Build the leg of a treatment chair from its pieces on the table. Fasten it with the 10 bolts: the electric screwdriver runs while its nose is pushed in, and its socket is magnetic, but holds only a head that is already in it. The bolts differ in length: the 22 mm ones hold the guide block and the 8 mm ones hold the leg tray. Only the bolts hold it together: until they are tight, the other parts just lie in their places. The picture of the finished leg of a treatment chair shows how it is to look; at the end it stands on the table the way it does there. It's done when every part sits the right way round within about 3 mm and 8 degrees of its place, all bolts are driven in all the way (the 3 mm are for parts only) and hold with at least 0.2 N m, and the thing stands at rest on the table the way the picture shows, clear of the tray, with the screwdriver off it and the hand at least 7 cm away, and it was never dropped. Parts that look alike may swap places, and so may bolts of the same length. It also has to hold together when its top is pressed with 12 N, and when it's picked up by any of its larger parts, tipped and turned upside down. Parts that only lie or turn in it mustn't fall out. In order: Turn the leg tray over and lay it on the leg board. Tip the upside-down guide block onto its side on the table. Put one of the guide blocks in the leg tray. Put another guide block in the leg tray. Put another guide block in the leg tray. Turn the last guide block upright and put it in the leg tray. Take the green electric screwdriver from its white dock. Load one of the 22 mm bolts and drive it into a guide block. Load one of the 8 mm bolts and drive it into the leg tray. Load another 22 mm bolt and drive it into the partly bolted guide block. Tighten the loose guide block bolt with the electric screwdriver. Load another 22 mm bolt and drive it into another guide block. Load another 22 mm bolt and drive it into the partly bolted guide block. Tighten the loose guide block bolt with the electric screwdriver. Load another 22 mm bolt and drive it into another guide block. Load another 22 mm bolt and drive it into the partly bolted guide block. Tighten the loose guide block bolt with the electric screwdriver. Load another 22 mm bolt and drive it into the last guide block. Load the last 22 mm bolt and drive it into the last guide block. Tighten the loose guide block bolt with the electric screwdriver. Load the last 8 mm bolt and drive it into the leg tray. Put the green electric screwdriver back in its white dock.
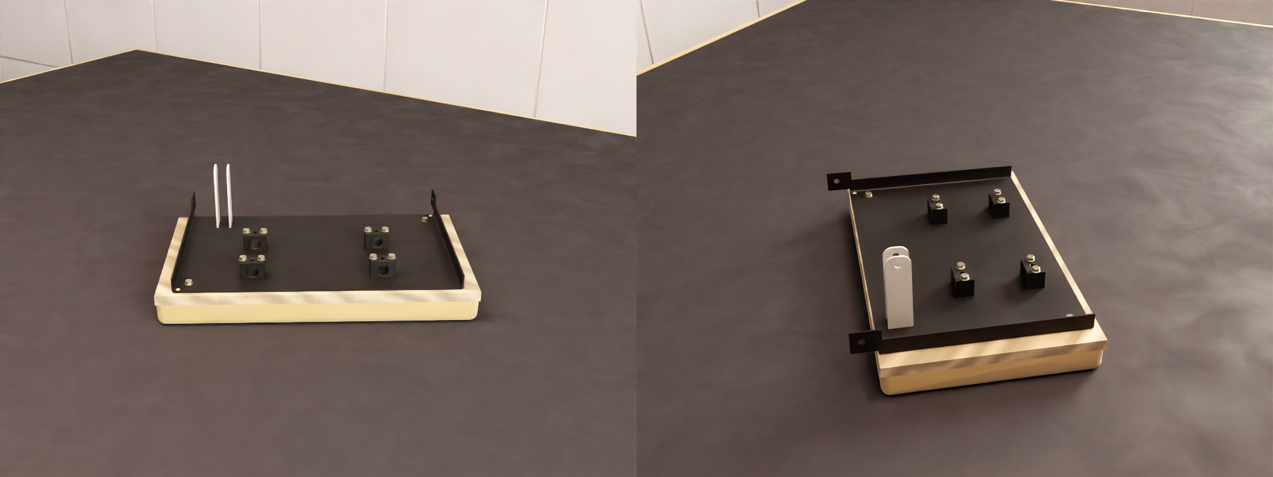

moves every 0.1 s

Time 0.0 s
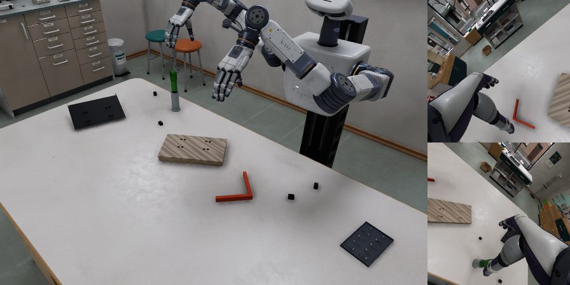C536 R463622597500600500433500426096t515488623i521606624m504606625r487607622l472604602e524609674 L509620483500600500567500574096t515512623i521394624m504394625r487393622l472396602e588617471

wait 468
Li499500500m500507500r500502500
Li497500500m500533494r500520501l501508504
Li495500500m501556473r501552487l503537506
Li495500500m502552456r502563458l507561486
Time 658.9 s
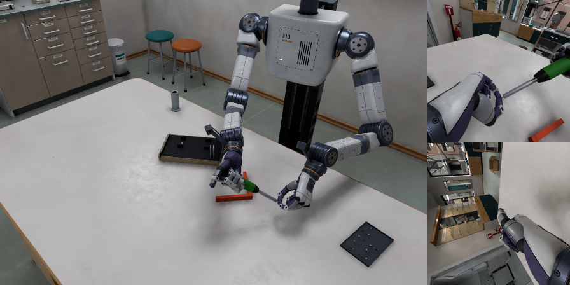C536 R515658420537461416448567446000t554600578i522536568m505534571r489538576l471547579e520671555 L550700435426567501496495600000t518459606i520449607m507455563r490457556l478458551e652680507

L502502501t500496498i500503498
Lt500496498i500503498r500500501
L500501500
Lr499500500
Li501504498
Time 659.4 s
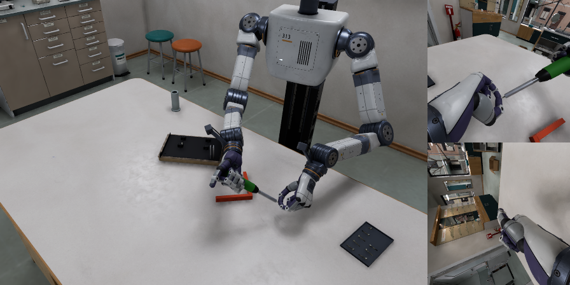C536 R515658420538461416448567446000t554600578i522536568m505534571r489538576l471547579e520671555 L550700435426567500496495600000t518459606i519449607m507455563r490457556l478458551e652680507

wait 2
Li500503499l500500501
Lt500501499i500498500m500501504r501502503
Lt500506500i499492500m499500507r501502507l501502506
Lt500509501i499489501m499501509r500502508l501502508
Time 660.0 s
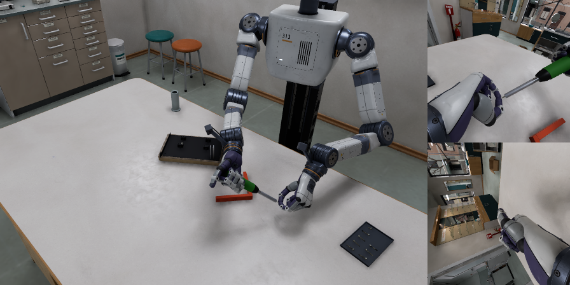C536 R515658420538461416448567446000t554600578i522536568m505534571r489538576l471547579e520671555 L550700435426567501496495600000t518459606i519449607m507456565r490458557l478459552e653680507

Lt500507501m500501508r500501506
Lm500501504r500501503l500501504
Lm500500502r500500502
hold
Lr500500501
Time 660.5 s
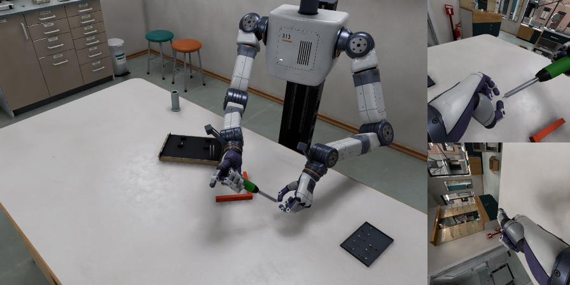C536 R515658420538461416448567446000t554600578i522536568m505534571r489538576l471547579e520671555 L550700435426567500496495600005t518467607i518438608m506456574r490460566l478461560e652680507

hold
hold
hold
hold
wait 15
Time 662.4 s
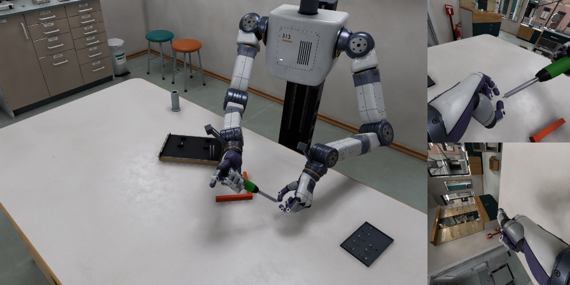C536 R515658420538461416448567446000t554600578i522536568m505534571r489538576l471547579e520671555 L550700435426567500496495600005t518467607i518438608m506456574r490460566l478461560e652680507

hold
hold
hold
hold
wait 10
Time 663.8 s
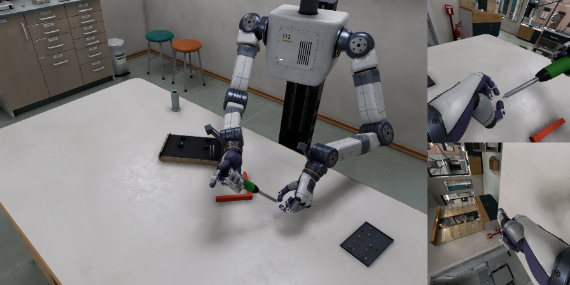C536 R515658420538461416448567446000t554600578i522536568m505534571r489538576l471547579e520671555 L550700435426567500496495600005t518467607i518438608m506456574r490460566l478461560e652680507

hold
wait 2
R498498501 L502500501
R494496501 L505498500
R485496504502499501500e480496504 L509496500499501500500
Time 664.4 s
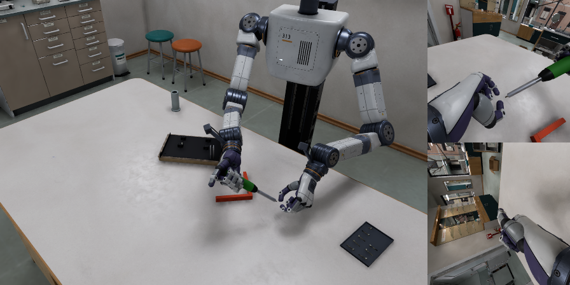C536 R514658420537461416449567446000t554600578i522536568m505534571r489538576l471547579e519671555 L551700435426567501496495600005t518467607i518438608m506456574r490460566l478461560e653680508

R473499510505499503500e465494510 L514493499
R461504518508498505500 L522493495499504498500
R455508524510497506500 L532493488498509494500
R454509528510495506500 L540495481496514491500t500499499i500502499
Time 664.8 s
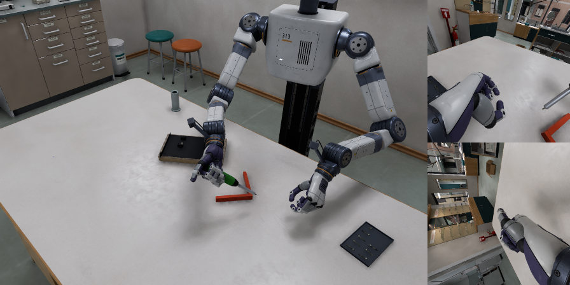C536 R501660426541471414446568451000t554600578i522536568m505534571r489538576l471547579e504669561 L559698433428569503502497600005t518467607i518438608m506456574r490460566l479461560e661675505

R456507532509493507500 L546497476494516489500t500494497i500506497m500500499r500500498l500499498e540457475
R457504536508492507500 L550498474494517489500t501489495i502510495m500500497r500500497l501500497
R459501540506490508500 L551497474494518488500t501487493i502512493r500500497l501499497
R462497543504488509500 L551496474494519488500t501491496i502508496m500500497r500500497l501499497
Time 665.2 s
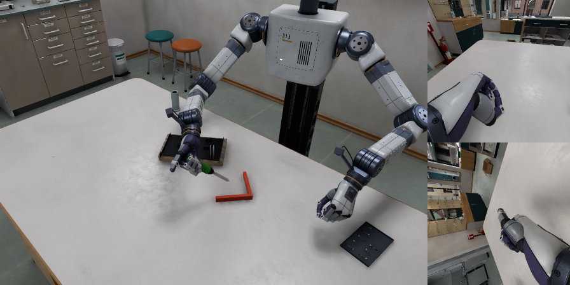C536 R483663442553485417444568452000t554600578i522536568m505534571r489538576l471547579e484663573 L580698423443581513527503596000t518459603i520447603m506456571r490460563l479461557e675659496

R465495545501486509500 L551497474494519488500t499506504i498495504m500500502r500500502l500500502
R469492547499485509500 L550497474494518488500i499494504r500500502l500500502
R473489548496485510500 L550498475494518488500
R477486549493484511500i500501497 L549498476494519488500m500500502r500500502l500500501
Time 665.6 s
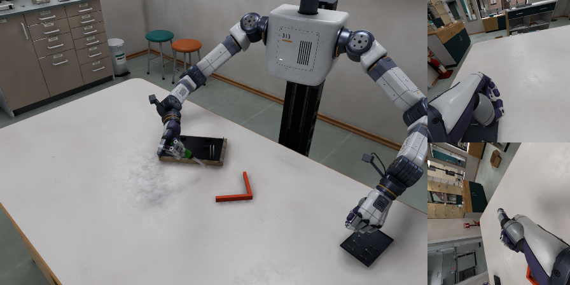C536 R472660460569491428446559440000t554600578i522536568m505534571r489538576l471547579e474660588 L601697413461590518550504586000t517464606i519441607m506456573r490460565l479460559e679650492

R479484550491484511500 L549498476494519488500
R482483550489484511500 L547499477494518488500
R484482551487485512500 L543503478495516489500
R487481550485485512500 L533510484496513491500
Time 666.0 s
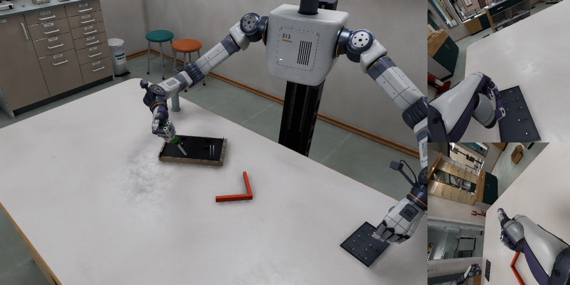C536 R466654480583493445452541423000t554600578i522536567m505534571r489538576l471547579e472661600 L619698404479596518569501573001t517465607i519441607m506457574r490460566l479461559e675647488

R488480551483485512500 L520519490497508495500
R490479551482486513500 L509524496498504497500
R492479552481487513500e499501521 L503522499
R494483547481488512500 L500515500
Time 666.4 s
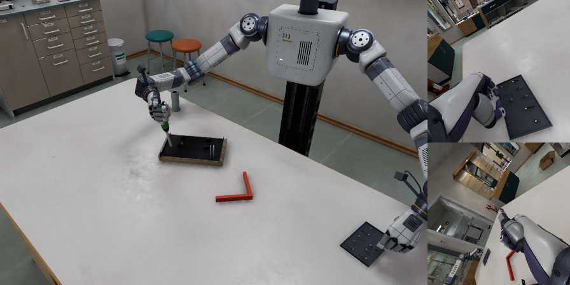C536 R463647498592497460461517410000t554600578i522536567m506534571r489538576l471547579e471662608 L623705402483597518573500569001t517465607i519441607m506457574r490460566l479461559e670648486

R496493538484490510500
R497506525489493507500 L500502500
R499520513
R499526505
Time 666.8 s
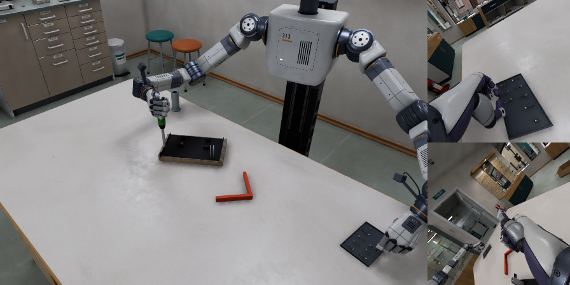C536 R462650510595500469469499405000t554600578i522536567m506534571r489538576l471547579e473664612 L623707402483597517573500569001t517465607i519441607m506457574r490460566l479461559e670649486

R500523501
R500515500
hold
R500502500
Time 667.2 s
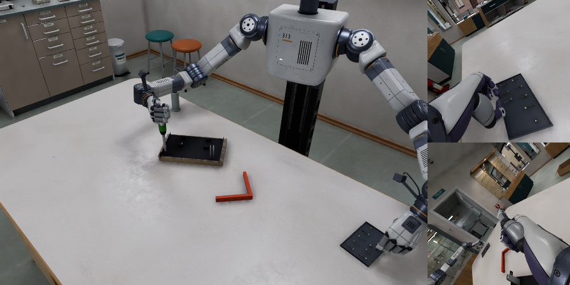C536 R462655510595500469469499405000t554600578i522536567m506534571r489538576l471547579e475666611 L623707402483597517573500569001t517465607i519441607m506457574r490460566l479461559e670649486

hold
hold
hold
R500499500500500501500
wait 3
R501499500500500501500
hold
hold
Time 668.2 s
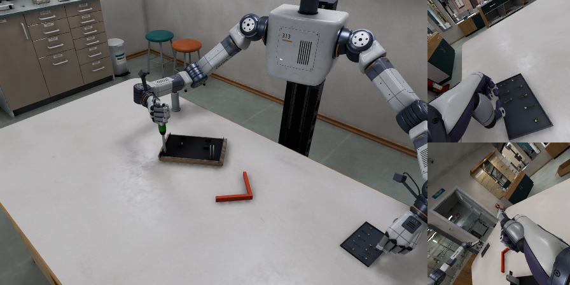C536 R462655510595500469469499405000t554600578i522536567m506534571r489538576l471547579e475666611 L623707402483597517573500569001t517465607i519441607m506457574r490460566l479461559e670649486

hold
hold
hold
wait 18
R500500501
